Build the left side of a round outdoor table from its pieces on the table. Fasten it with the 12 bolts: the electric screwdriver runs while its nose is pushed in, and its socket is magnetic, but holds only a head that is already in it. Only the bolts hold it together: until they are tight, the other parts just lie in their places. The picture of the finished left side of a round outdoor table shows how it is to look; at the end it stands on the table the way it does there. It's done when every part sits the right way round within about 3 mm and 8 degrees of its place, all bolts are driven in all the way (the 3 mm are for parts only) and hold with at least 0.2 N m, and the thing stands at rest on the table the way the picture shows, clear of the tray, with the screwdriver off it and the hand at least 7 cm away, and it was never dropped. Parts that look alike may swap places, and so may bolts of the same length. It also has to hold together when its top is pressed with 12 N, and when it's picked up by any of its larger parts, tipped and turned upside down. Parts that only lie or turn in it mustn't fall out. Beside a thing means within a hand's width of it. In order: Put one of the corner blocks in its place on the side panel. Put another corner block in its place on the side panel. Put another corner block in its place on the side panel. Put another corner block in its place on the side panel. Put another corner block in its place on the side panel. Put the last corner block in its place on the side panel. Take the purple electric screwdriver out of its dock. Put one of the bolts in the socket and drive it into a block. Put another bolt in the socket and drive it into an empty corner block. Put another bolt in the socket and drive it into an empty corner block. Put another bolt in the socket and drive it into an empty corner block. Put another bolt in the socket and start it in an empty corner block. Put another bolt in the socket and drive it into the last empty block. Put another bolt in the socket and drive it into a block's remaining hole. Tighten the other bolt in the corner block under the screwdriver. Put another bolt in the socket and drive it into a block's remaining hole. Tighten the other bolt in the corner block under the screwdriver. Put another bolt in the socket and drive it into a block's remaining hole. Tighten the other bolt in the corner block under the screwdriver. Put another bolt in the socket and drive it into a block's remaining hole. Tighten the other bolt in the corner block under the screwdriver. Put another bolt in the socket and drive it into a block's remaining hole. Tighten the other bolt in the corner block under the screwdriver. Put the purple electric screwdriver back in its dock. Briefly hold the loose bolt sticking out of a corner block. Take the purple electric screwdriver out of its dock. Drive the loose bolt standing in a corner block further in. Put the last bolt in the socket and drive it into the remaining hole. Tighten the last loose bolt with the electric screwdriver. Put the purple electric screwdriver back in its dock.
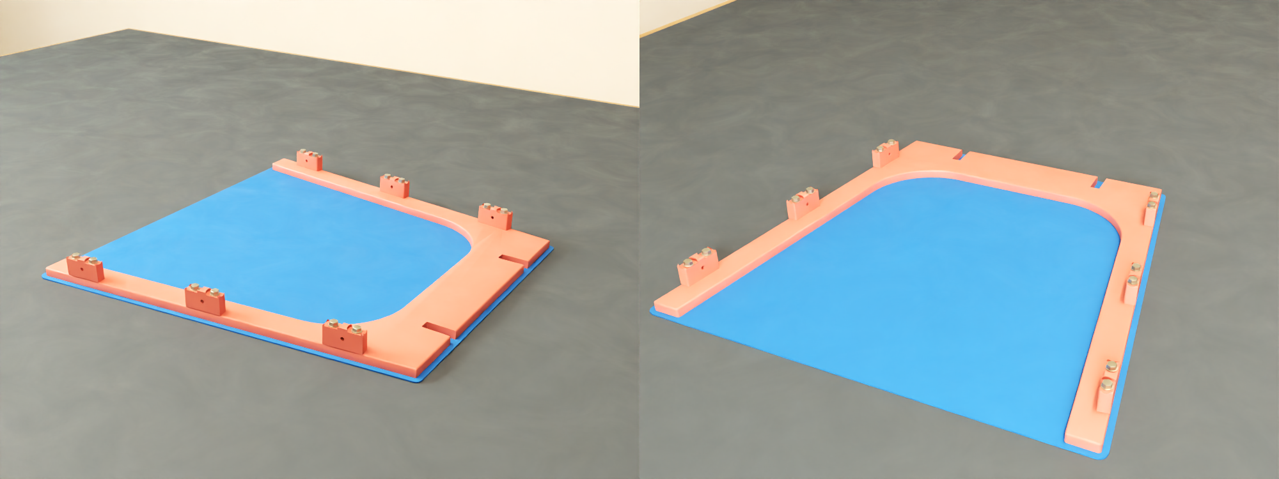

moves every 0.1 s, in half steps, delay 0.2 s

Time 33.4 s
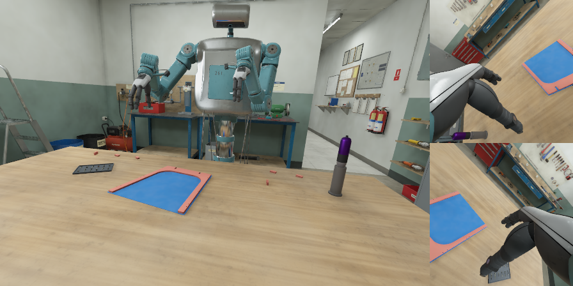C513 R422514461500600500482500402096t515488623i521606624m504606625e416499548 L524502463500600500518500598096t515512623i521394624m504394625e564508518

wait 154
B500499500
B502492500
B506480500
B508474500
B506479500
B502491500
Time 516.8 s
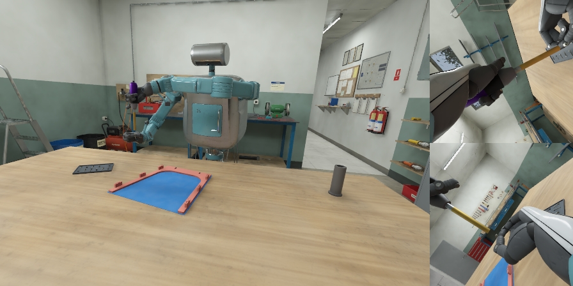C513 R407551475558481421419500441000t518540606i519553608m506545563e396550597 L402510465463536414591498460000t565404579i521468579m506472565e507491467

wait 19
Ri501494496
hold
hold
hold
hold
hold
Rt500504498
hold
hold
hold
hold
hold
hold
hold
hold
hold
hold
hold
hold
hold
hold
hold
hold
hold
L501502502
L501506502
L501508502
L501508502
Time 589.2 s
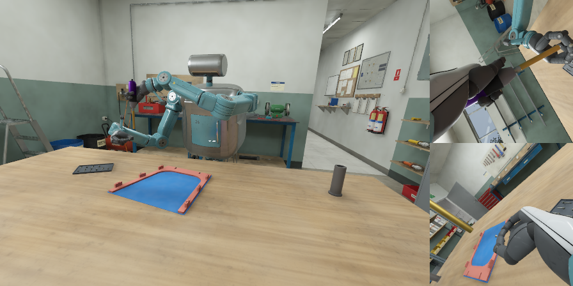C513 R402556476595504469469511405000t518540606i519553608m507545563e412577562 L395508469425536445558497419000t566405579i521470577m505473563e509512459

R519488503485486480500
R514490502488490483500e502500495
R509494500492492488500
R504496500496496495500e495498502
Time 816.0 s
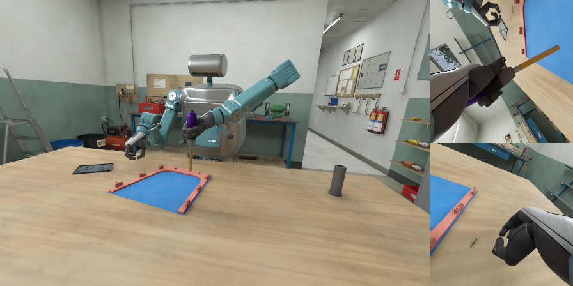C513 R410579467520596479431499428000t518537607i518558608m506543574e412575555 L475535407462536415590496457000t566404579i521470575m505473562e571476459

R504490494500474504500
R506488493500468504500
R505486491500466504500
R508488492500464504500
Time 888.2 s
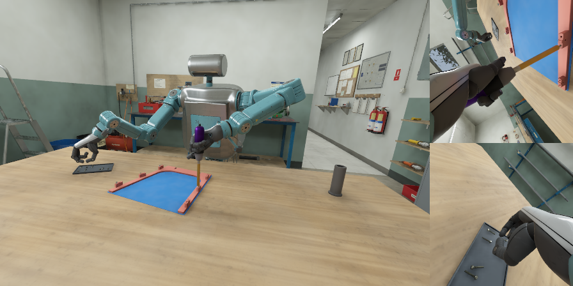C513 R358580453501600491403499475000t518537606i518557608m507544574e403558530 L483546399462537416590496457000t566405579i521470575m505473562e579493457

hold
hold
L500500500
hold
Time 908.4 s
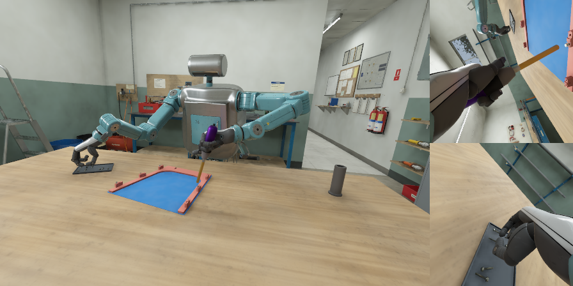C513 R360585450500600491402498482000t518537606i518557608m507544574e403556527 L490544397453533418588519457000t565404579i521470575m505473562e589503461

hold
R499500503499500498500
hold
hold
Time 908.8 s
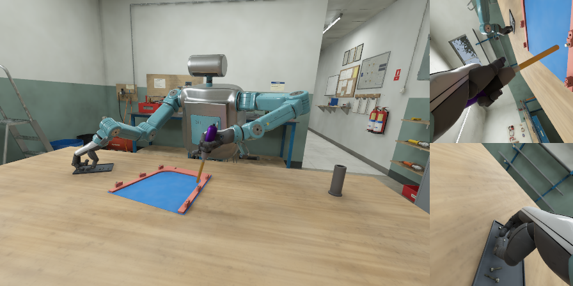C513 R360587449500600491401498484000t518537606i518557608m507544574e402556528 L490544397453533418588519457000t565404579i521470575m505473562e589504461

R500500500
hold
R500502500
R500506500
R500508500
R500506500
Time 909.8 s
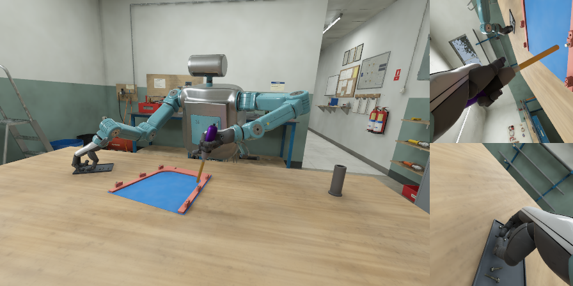C513 R360588449500600491401498484000t518537606i518557608m507544574e402556528 L490544397453533418588519457000t565404579i521470575m505473562e589504461

hold
hold
hold
hold
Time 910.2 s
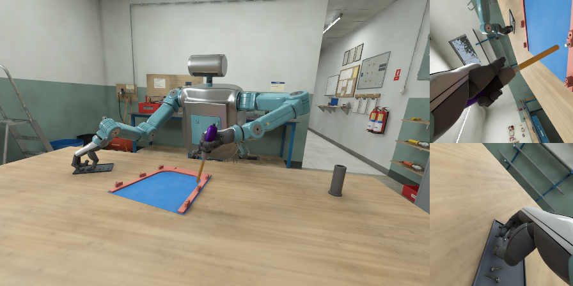C513 R360588449500600491401499484000t518537606i519558608m507544574e402556528 L490544397453533418588519457000t565404579i521470575m505473562e589504461

Rt500505500i500495500
hold
Ri501495500
Rt500501500i500499500
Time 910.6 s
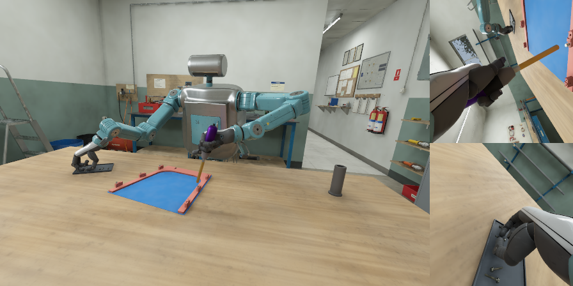C513 R360588449500600491401499484000t518539606i519555608m507544574e402556528 L490544397453533418588519457000t565404579i521470575m505473562e589504461

R501502502t500501499i500498499m500500499
R500504500t500502498i500497498m500500497
R500504500i501497498
R500504500t501503498i501496498m500500497
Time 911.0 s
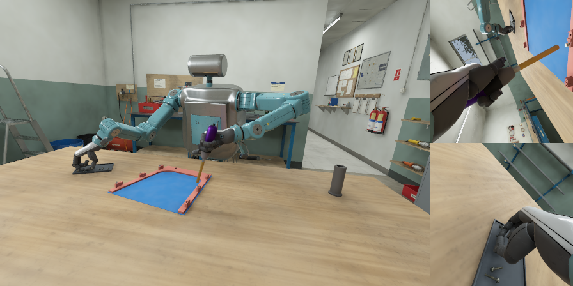C513 R360588449500600491401499484000t518541606i519553608m507544574e402556528 L490544397453533418588519457000t565404579i521470575m505473562e589504461

Rt501504498m500500497
Rt501505498i501495498m500500497
Rm500500497
Ri501495497m500500497
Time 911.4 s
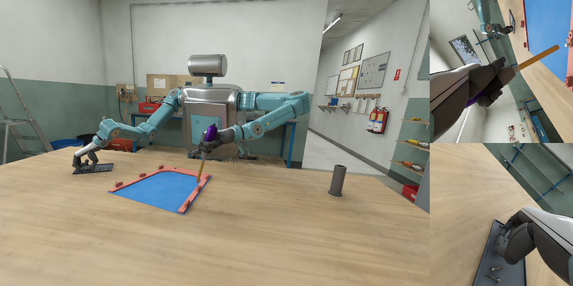C513 R360588449500600491401498484000t518540606i519553608m507544570e402556528 L490544397453533418588519457000t565404579i521470575m505473562e589504461

Rm500500497
Rt500505497m500500497e519508494
Rm500500497
hold
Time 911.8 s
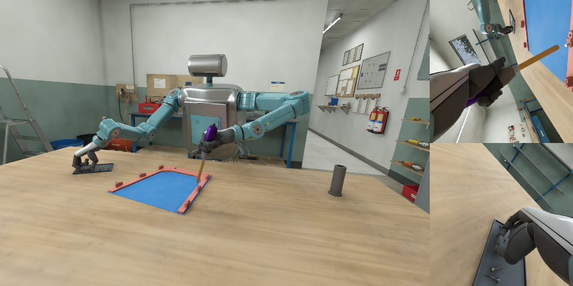C513 R360588449500600491401498484000t518540606i520553608m507544566e404556527 L490544397453533418588519457000t565404579i521470575m505473562e589504461

R500500500m500501498e491496504
R501496502
R501492502e488494503
R500488500
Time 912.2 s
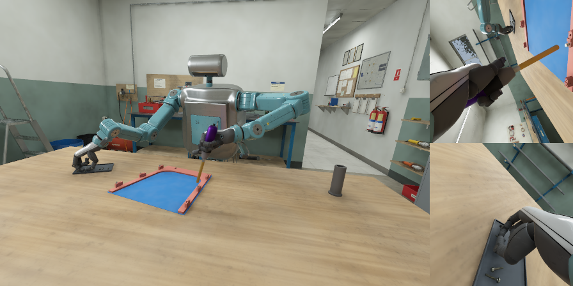C513 R360588449500600491401499484000t518540606i520553608m507545563e403556527 L490544397453533418588519457000t565404579i521470575m505473562e589504461

R498486501
R500488500
R500492500t501505497
R500496500
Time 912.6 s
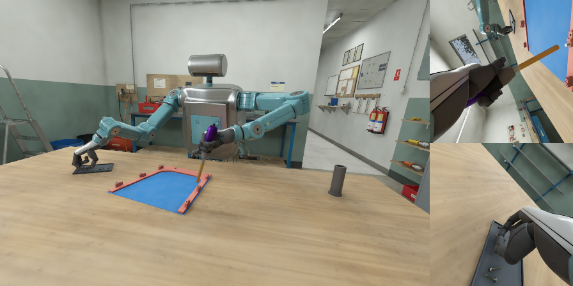C513 R360586450500600491401499484000t518540606i520553608m507545563e402555527 L490544397453533418588519457000t565404579i521470575m505473562e589504461

hold
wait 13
R500498500
R500492500
R502484499
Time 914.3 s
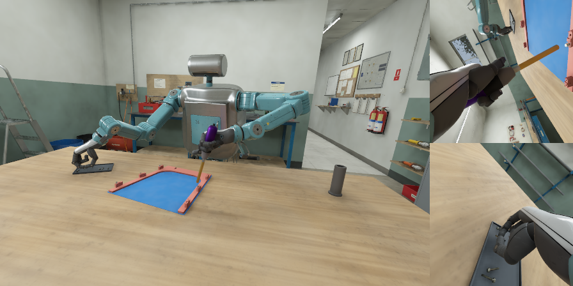C513 R360585450500600491401499484000t518540606i520553608m507545563e402555527 L490544397453533418588519457000t565404579i521470575m505473562e589504461

R504476500500496504500
R507470501500492509500
R510468507501486513500
R515466509500482515500
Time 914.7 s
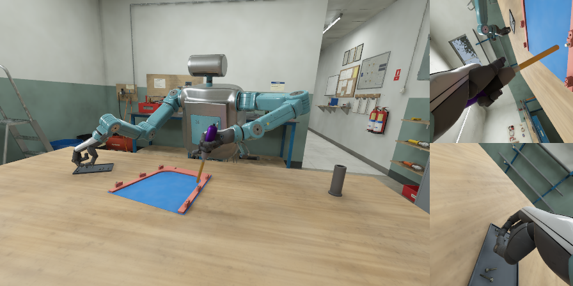C513 R361581449498600491402496482000t518540606i520553608m507545563e402555527 L490544397453533418588519457000t565404579i521470575m505473562e589504461

R519466509500478520500
R522468510500474524500
R523472512500474524500
R524474514500474524500
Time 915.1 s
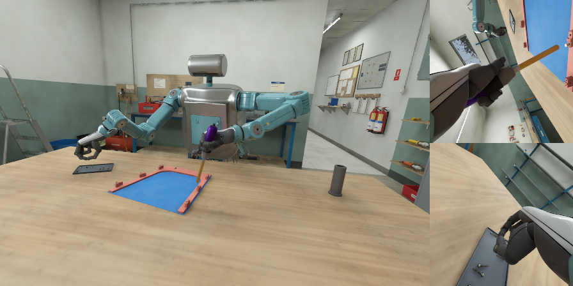C513 R363574451486599490407484468000t518540606i520553608m507545563e400558533 L490544397453533418588519457000t565404579i521470575m505473562e589504461

R525474513500472524500
R523478512502472523500
R523482512502474523500e477506537
R523486512500474524500 L500496500
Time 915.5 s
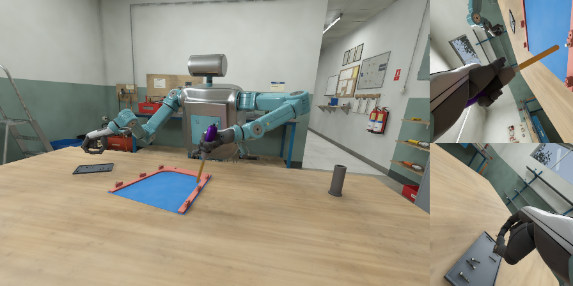C513 R368568454471594485420467450000t518540606i520553608m507545563e397562540 L490544397453533418588519457000t565404579i521470575m505473562e589504461

R522492514500474524500 L499486503
R522496514500472524500 L496472506
R522500514500472524500 L488456512501502497500
R521502513500474524500t502506497 L478448519501504497500
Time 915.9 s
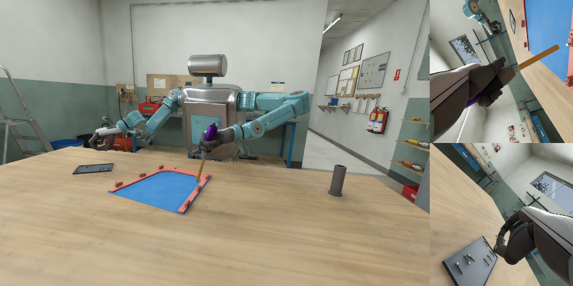C513 R372565456457588478439454436000t518540606i520553608m507545563e393563550 L490542397453533418588519457000t565404579i521470575m505473562e590503462

R518502512501478522500 L465452529499506498500
R516502511502480519500 L458458534499506498500
R513502510501480517500 L450466540500508496500
R516502511499480518500 L441476546498510496500
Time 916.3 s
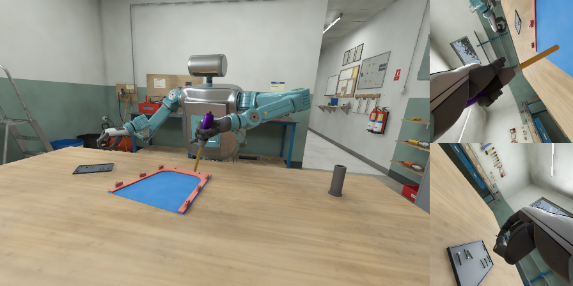C513 R376565458447580470460446426000t518541606i520553608m507545563e389563558 L484532402451532419587518454000t565404579i521470575m505473562e589501462

R516502512500478520500 L435482551498510496500
R518504512501476522500 L428488554498510496500
R519502513499474522500 L419490558496512495500
R517502514500474524500 L416494561496514495500
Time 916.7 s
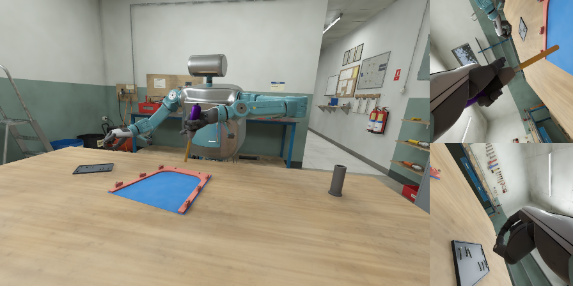C513 R380565460442572461481442421000t519541606i520553608m507545563e386562566 L471527412447533422584514448000t565404579i521470575m505473562e583511458

R520500515500472524500e474474540 L415494566498514495500
R520502515500472524500 L414492569498514495500
R520502515500472524500 L415490570498514495500
R520504515500472524500 L418486567498514495500
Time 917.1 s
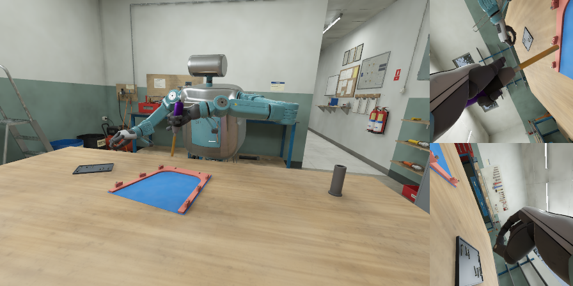C513 R384564463439561449508440420000t519541606i520553608m507545563e381557574 L452526425440533427579510440000t566404579i521470575m505473562e569515452

R517502514500474524500 L420482562498514495500
R517502514500474524500 L419480560498514495500
R519502513500472524500 L417482561498514495500
R520502515500472524500 L416480563498514495500
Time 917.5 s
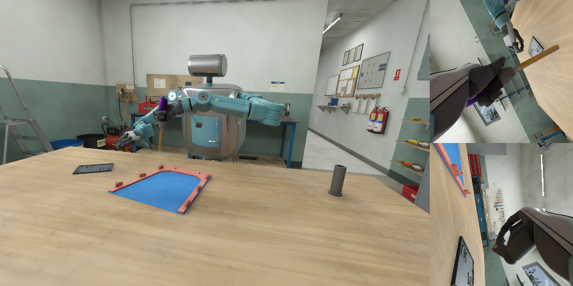C513 R388565465440549437534444424000t519541606i520553608m507545563e377552581 L434523439434534432573505432000t566404579i521470575m505473562e551514449

R519502513500472524500 L416478563498514495500
R517502514500472524500 L415478566498512495500
R517502514500474524500 L414480567498512495500
R517500514501474526500 L419484564498512495500
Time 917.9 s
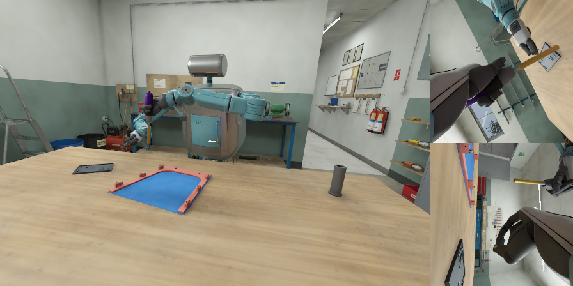C513 R393565468446539425558453434000t519541606i520553608m507545563e375547587 L416519453429535438566501425000t566404579i521470575m505473562e532508450

R516498512501472526500 L427488557498512495500
R516498512502472523500 L443496545498510496500
R515496513502474523500 L460504533500508496500
R516494512500472524500 L479510518
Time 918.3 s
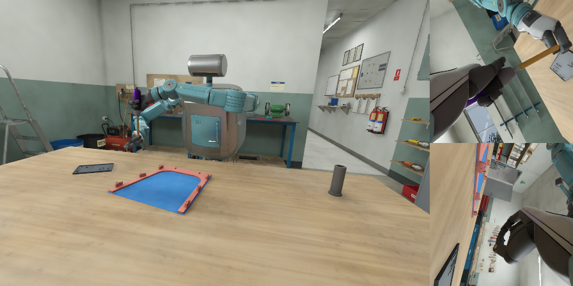C513 R397564470456530415578466448000t519541606i520553608m507545563e373543591 L398516466426536444559496420000t565404579i521470575m505473562e515503456

R518494512500472524500 L492510508500502500500
R518496512500474524500 L501508502
R517494510500474524500e514516511
R516494511501476522500
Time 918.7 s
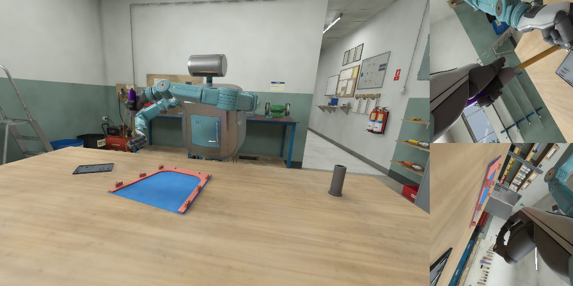C513 R401563473469523408592482465000t519541606i520553608m507545563e374543594 L394519469424536445557495418000t566404579i521470575m505473562e512504457

R513494510500480520500i500495498 L500500500
R508496508499484513500
R506498504500490509500
R503498501500494504500 L501498502
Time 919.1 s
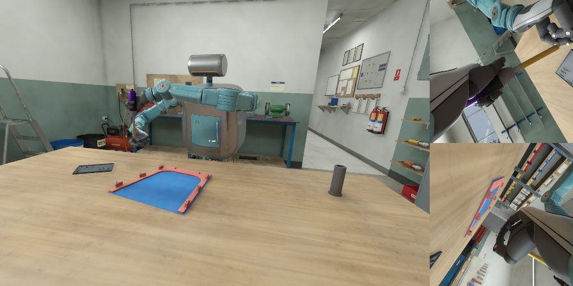C513 R405562475482519404598497481000t519541606i519553608m507545563e376545595 L394519469424536445557495418000t566404579i521470575m505473562e512504457

hold
Rt500506497
hold
hold
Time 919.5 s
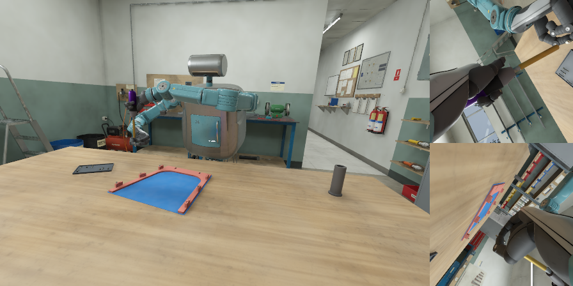C513 R405561475485519403599500485000t519540606i519553608m507545563e376545595 L394519469424536446557495418000t566404579i521470575m505473562e512504457

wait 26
Ri501495497
hold
hold
Rt499505496
hold
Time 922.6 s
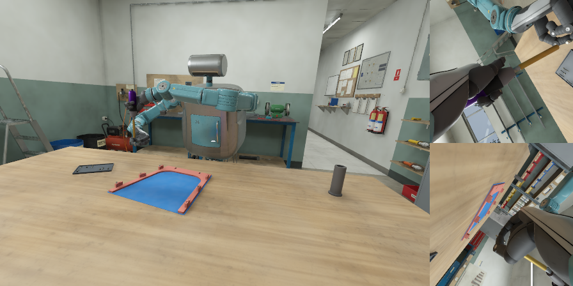C513 R405561475485519403599500484000t519541607i519553608m507545563e376545595 L394519469424536446557495418000t566404579i521470575m505473562e512504457

hold
hold
hold
hold
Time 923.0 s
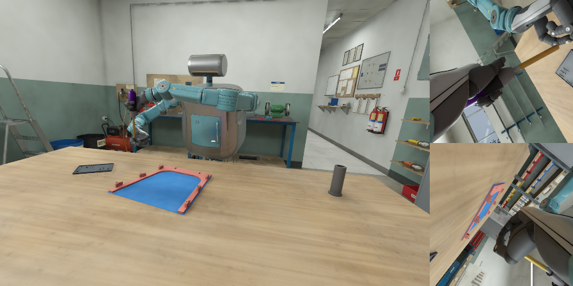C513 R405561475485519403599500484000t518540606i519553608m507545563e376545595 L394519469424536446557495418000t566404579i521470575m505473562e512504457

Rt501506497
hold
hold
hold
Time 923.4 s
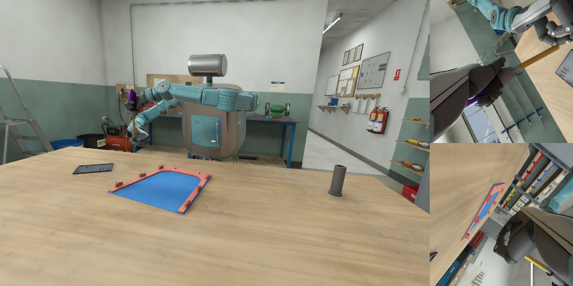C513 R405561475485519403599500484000t518540606i519553608m507545563e376545595 L394519469424536446557495418000t566404579i521470575m505473562e512504457

hold
L502500499501498497500
L503500497501492497500
L502502495500490500500
L503504497500490500500
L503506497502492499500
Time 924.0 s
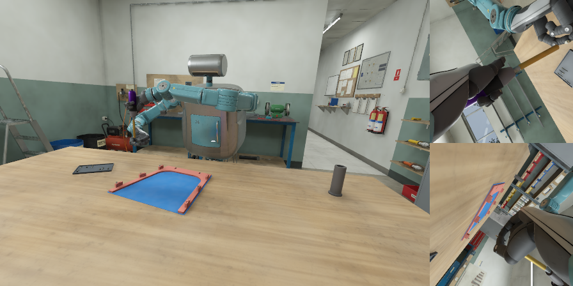C513 R405561475485519403599500484000t518540606i519553608m507545563e376545595 L395519469427537443560495420000t566404579i521470575m505473562e512505457

L502506499
L500506500500498500500
L501504502
hold
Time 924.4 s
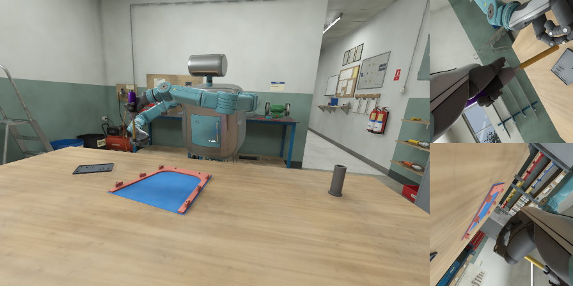C513 R405561475485519403599500484000t518540606i519553608m507545563e376545595 L395521468429537440563496423000t566404579i521470575m505473562e512507457

hold
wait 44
L502502499
L504504500
L504508500
